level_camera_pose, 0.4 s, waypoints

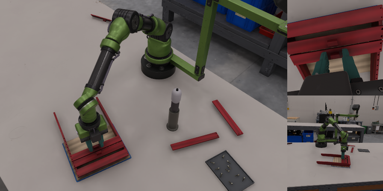R -175 851 559, 0 100 0, -89 0 -46, 30. Camera 910, 0 73 68, 100 0 0
R456713390500600500411500454030

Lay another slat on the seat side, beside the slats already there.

R447706404499600502404500471030
